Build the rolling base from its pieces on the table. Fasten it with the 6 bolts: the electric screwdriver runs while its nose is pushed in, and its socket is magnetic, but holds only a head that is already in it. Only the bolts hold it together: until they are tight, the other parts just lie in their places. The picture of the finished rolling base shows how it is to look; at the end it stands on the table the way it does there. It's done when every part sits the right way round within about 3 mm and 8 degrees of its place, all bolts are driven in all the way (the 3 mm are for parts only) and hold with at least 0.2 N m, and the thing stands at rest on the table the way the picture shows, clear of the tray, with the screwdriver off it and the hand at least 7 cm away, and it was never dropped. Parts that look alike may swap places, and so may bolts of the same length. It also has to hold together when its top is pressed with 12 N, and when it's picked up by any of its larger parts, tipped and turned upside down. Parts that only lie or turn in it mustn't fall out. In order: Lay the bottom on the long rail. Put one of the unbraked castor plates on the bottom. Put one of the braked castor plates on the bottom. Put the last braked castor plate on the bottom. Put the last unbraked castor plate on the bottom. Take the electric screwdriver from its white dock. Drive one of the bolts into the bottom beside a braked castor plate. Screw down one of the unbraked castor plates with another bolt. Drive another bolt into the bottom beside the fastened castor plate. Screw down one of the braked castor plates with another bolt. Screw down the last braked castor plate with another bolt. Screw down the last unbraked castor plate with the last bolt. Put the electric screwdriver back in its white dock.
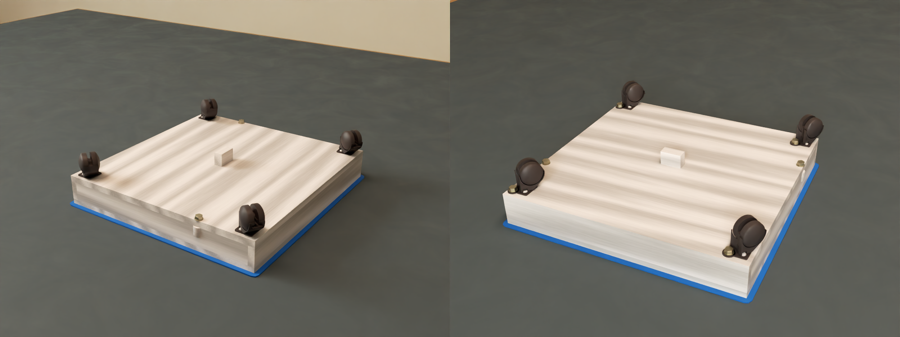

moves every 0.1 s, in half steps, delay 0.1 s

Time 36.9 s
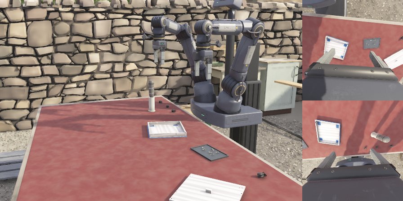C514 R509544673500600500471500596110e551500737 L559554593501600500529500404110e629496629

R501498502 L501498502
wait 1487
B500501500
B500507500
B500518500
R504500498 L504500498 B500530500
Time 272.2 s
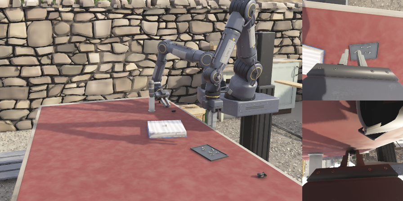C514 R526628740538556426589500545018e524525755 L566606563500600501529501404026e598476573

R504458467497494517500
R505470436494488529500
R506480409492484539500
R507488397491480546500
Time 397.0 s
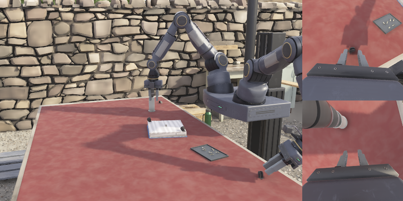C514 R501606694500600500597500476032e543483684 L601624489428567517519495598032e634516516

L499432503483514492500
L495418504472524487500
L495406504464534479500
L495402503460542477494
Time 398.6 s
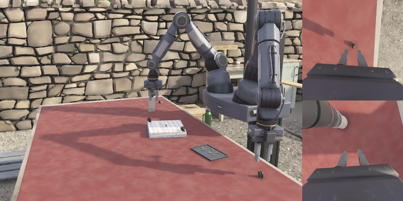C514 R500606694500600500597500476032e543483684 L597617489498600501600502506028e610493532

L500522500
hold
hold
hold
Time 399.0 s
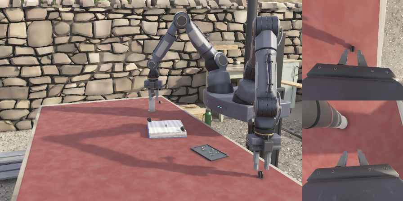C514 R501606694500600500597500476032e543483684 L597623489500600500600500504028e607497529

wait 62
L501500502
L501506502
L501514502500500500503
L502518504
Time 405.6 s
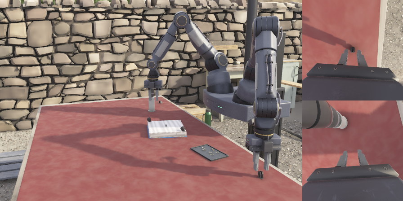C514 R501606694500600500597500476032e543483684 L597624489500600500600500504028e607498529

L502516504500500500497
L501514502
L503514501
L503508501
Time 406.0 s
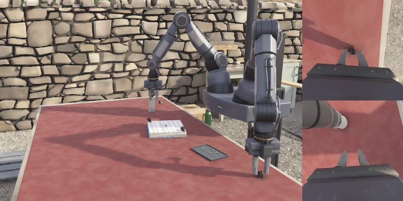C514 R501606694500600500597500476032e543483684 L597628489500600501600500504031e606500527

hold
hold
L501498502500500500475
hold
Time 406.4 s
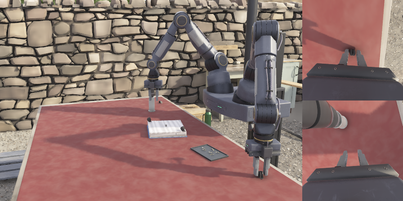C514 R501606694500600500597500476032e543483684 L597629489500600501600500504018e606501526

hold
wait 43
L501490502
L501472502
L495454509500498500500
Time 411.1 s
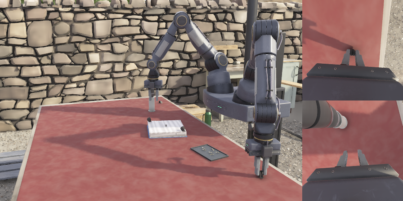C514 R501606694500600500597500476032e543483684 L597628489500600501600500504016e606501527

L481446525500494500500
L464446541500490500500
L449446557500486500500
L441448567500484500500
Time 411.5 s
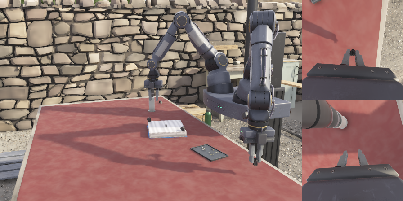C514 R501606694500600500597500476032e543483684 L591617495500600500600500510016e605493533

L436448572500482500500
L438450571500482500500
L436448572502482499500
L440450570502482499500
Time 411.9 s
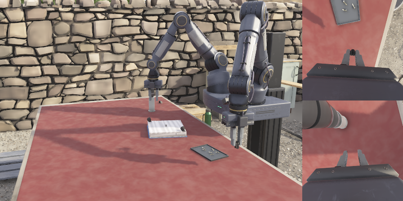C514 R501606694500600500597500476032e543483684 L577606510500600500597500523016e600483546

L438452571500482500500
L436454572500482500500
L437458573500482500500
L434464577500482500500
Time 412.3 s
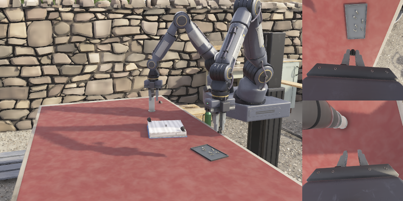C514 R501606694500600500597500476032e543483684 L563596525501600500593499536016e598476558

L432472576500482500500e483492539
L431480574500480500500
L432486576503480501500
L428492578501480502500
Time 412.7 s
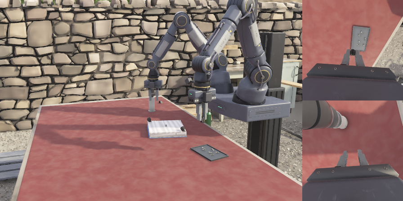C514 R501606694500600500597500476032e543483684 L549590541501600500587499549016e594474568

L428500578500480500500
L428510578500480500500
L428518578500480500500
L433522575500482500500
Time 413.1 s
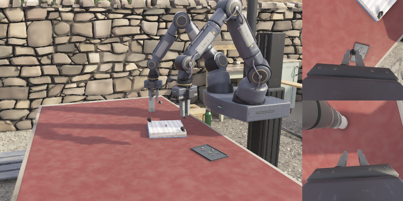C514 R501606694500600500597500476032e543483684 L532591558501600500579499561016e584476578

L435528574501482502500
L435534574501482502500
L436538572501482502500
L436538572501482502500
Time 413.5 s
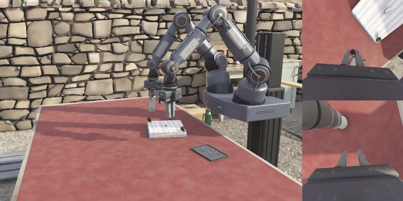C514 R501606694500600500597500476032e543483684 L518598574501600500570499572016e572483589

L435538570500482500500
L434538571500482500500
L434540571501482502500
L443540562501484502500
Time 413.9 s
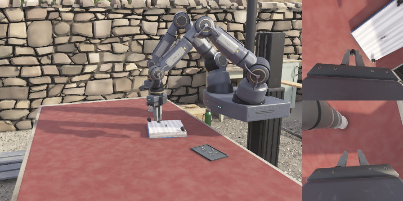C514 R500606694500600500597500476032e543483684 L503607589502600500559499581016e561494599

L459544545500488500500
L477546526501492502500
L492544511
L499534503
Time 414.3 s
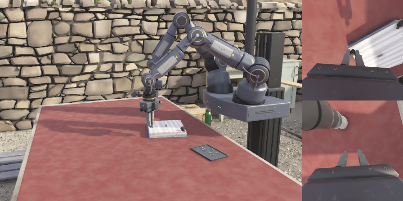C514 R500606695500600500597500476032e543483684 L495617598501600501553499585016e554506606

L501516497
hold
hold
hold
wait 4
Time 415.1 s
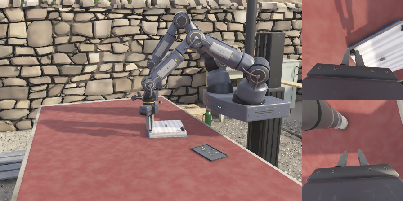C514 R501606695500600500597500476032e543483684 L495620597501600501553499585016e552509606

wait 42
L505498497498500501500
L508498494
L507498492497500499500
hold
hold
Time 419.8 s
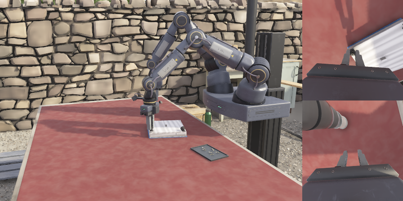C514 R501606695500600500597500476032e543483684 L496620596501600499553500585016e553509606

hold
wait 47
L504502498501500502500
L504504500
L504504500501500502500
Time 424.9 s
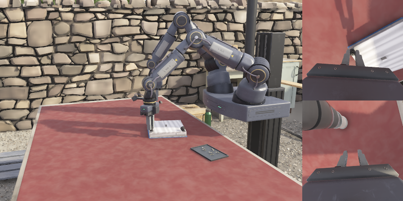C514 R500606695500600500597500476032e543483684 L496621596501600499553500585016e553509606

L502504499
L501504497
L502502499
hold
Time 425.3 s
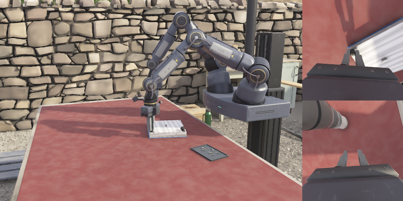C514 R501606695500600500597500476032e543483684 L496622596500600500553500585016e553509606

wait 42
L504500498500500500515
L504500498500500500510
hold
hold
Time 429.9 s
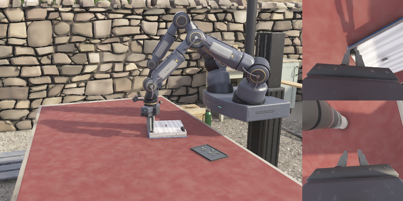C514 R501606695500600500597500476032e543483684 L496622596500600499553501585016e553509606

hold
L500498500
L500494500
L502482499
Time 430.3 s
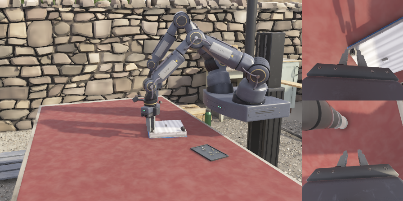C514 R501606695500600500597500476032e543483684 L496622596500600499553500585026e553509606

L502472499
L502470499
L502476499500500500505
L502486499
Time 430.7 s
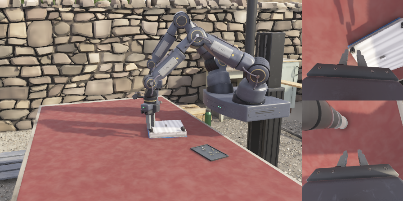C514 R501606695500600500597500476032e543483684 L496617596500600499553501585026e554506606

hold
hold
L503500501500500500497
hold
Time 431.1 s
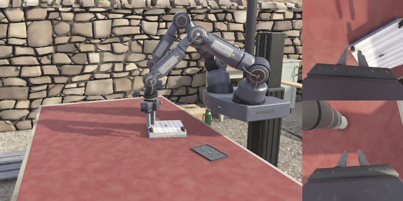C514 R500606695500600500597500476032e543483684 L496616596500600499553500585031e555505606

L502498499
hold
hold
hold
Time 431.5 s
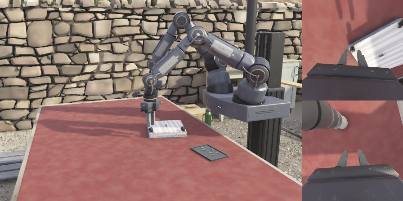C514 R500606695500600500597500476032e543483684 L496616596501600499553500585028e555506606

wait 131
R513498509500496500500 L504484498501502502500
R531496523500492500503 L505464496501504502500
R550494541500486500500 L520462477500518500500
R567492555500480500500 L543474451500538500500
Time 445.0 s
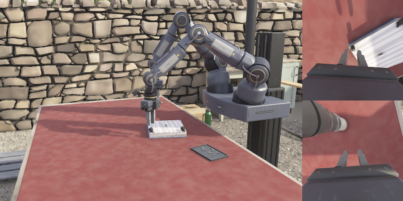C514 R503606697501600500598500479032e544482686 L496613596500600500554501584028e556503606

R576492564500476500494 L562486429500554500500
R576492564500476500500 L568490424500560500500
R576494568500476500500 L570492419500564500500
R571496573500474500500 L567494420500564500500
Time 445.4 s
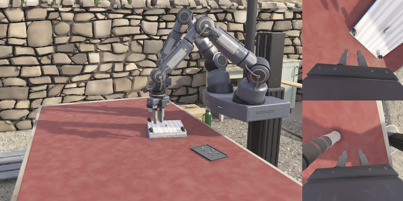C514 R518605710500600500600500495035e552477698 L507609583500600500580501560028e562494595

R559500579500474500500 L566496423500562500500
R547504586500472500500 L567496422500562500500
R528510593502470499500 L567494422500562500500
R510514597502470499500 L567494422500562500500
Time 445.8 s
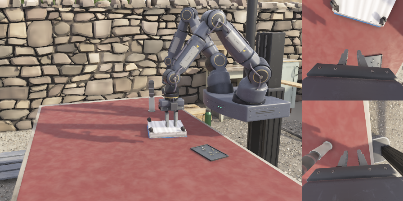C514 R531605727500600499599500516029e559475712 L522608566499600500599501517028e570487578

R491518595500472500503 L567496420500562500500
R476520595500474500500 L568496420500564500500
R464522588500476500500 L565496426500562500500
R457522588500476500500 L566494428500560500500
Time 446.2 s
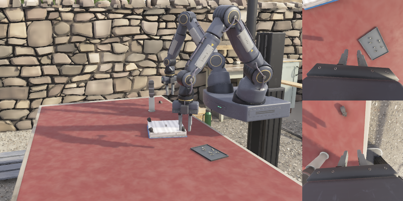C514 R529609748500600500593500536029e556481724 L536607550499600501596501471028e580484563

R456522585501476502503 L553494442498546501500
R456520585501476502503 L537496461498532501500
R461528573501480502503 L522498476499520498500
R472536553501486502503
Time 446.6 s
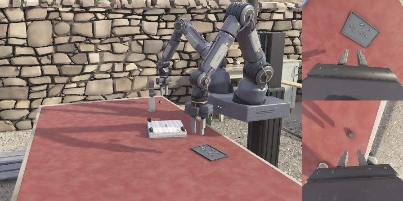C514 R519614767500600499585500552029e550492733 L547606537499600501579502439028e590483553

R485540529502492499496
R494540511
R501528502501500502500
hold
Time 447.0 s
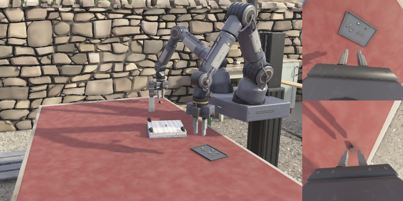C514 R514623774501600500581499558028e545502739 L548606536500600501577501436028e591483553

hold
R502498499
hold
hold
hold
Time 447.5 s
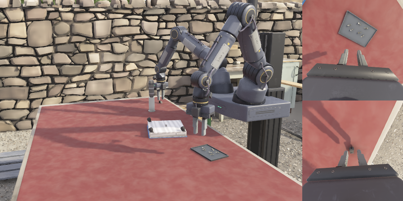C514 R515624774500600500581500558028e545502739 L548606536500600501577501436028e591483553

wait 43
R500502500
R496508502500498500500
R494516501500498500503
R496518500500498500500
R498516501500498500497
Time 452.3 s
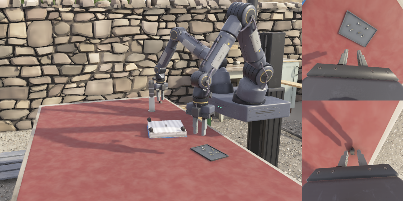C514 R514626775500600500581500559028e544504740 L548606536500600501577501436028e591483553

R503514501
R502512499
R502506499
hold
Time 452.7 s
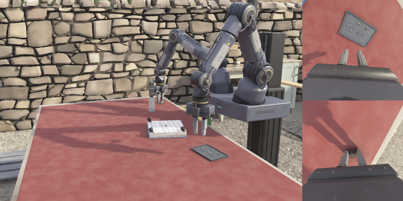C514 R513630775500600500580500560025e542507741 L548606536500600501577501436028e591483553

hold
R502498499500500500475
hold
hold
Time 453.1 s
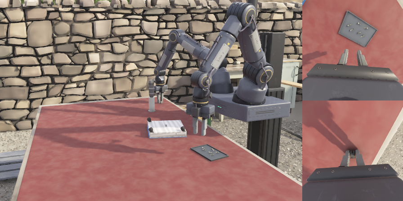C514 R513630775500600500580500560017e542507741 L548606536500600501577501436028e591483553

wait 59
R502496499
R502482499
R504462498
R508452483
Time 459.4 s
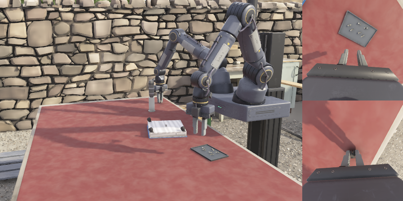C514 R513628775500600500580500560016e543507741 L548606536500600501577501436028e591483553

R514452463
R519458436
R524468418
R527490410
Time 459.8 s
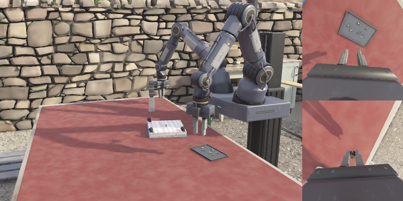C514 R516619765500600500580500560016e546496735 L548606536500600501577501436028e591483553

R529510407
R526528413
R524534423
R517536450
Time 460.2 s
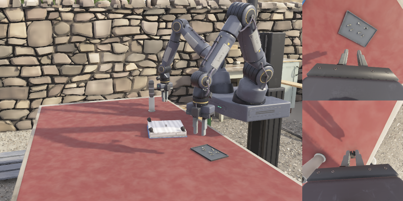C514 R522622746500600500580500560016e546491728 L548606536500600501577501436028e591483553

R509536476
R504530494
R502520499
R502510499
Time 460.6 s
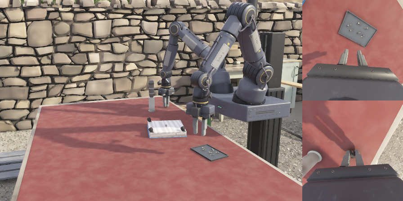C514 R523629741500600500580500559016e542495727 L548606536500600501577501436028e591483553

hold
hold
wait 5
R502498499501500502515
R502498499500500500510
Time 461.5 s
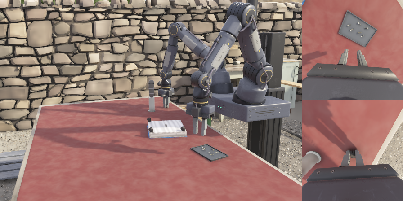C514 R523630741500600500580500560016e541496728 L548606536500600501577501436028e591483553

hold
hold
R503498501501500502496
R503490501
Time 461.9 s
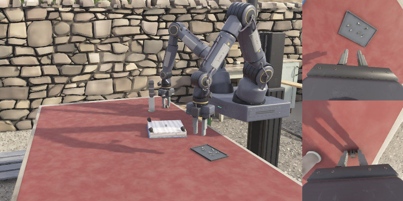C514 R523630741501600500580500560026e541496727 L548606536500600501577501436028e591483553

R502476499
R502470499
R502472499
R502482499499500498504
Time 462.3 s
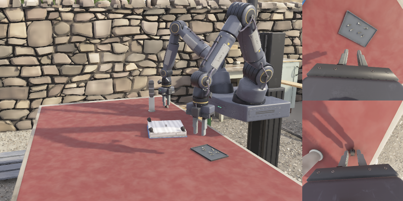C514 R523626741500600500580500560027e543493726 L548606536500600501577501436028e591483553

R502492499
R502498499500500500497
hold
hold
